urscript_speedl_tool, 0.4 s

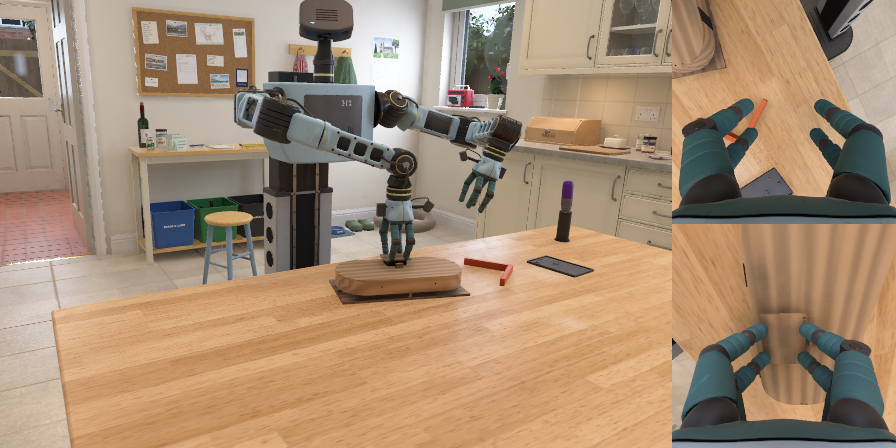R 157 382 1237, 0 100 0, 23 0 -97, 31, tips 19 -24 131, 19 24 131, -19 24 131, -19 -24 131. L 393 299 1451, -34 94 0, -2 0 100, 62, tips 18 39 131, 19 -39 131, -19 -39 131, -19 39 131. Base. Camera 1228, 1 25 97, 100 -2 0

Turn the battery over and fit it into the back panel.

speedl(in_tool([-0.002, 0.000, 0.007, 0.00, 0.00, 0.00]), a=5) # right
rq_move(217) # right
set_thumb([0.000, 0.000, 0.000]) # right
set_index([0.000, 0.000, 0.000]) # right
set_middle([0.000, 0.000, 0.000]) # right
set_ring([0.000, 0.000, 0.000]) # right
speedl(in_tool([0.000, 0.000, 0.000, 0.00, 0.00, 0.00]), a=5) # left
rq_move(113) # left
set_thumb([0.000, 0.000, 0.000]) # left
set_index([0.000, 0.000, 0.000]) # left
set_middle([0.000, 0.000, 0.000]) # left
set_ring([0.000, 0.000, 0.000]) # left
set_base([0.000, 0.000, 0.000])
